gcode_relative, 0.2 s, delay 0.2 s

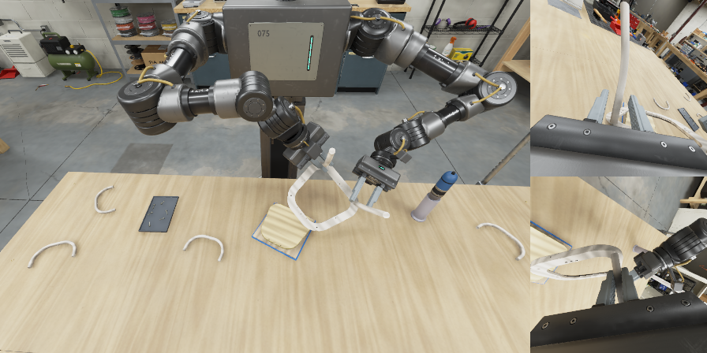R 430 119 241, -4 65 -75, -51 63 58, 12. L 509 215 181, 79 -50 -35, -43 -86 27, 36. Base. Camera 910 -15 713, -67 -5 -74, -5 100 -2

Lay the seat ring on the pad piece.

T1 G91 G1 X-2.4 Y-21.7 Z-22.0 A0.7 B-6.4 C3.3 S0.0
T2 G91 G1 X-9.9 Y27.5 Z25.2 A6.0 B3.6 C-1.5 S63.5
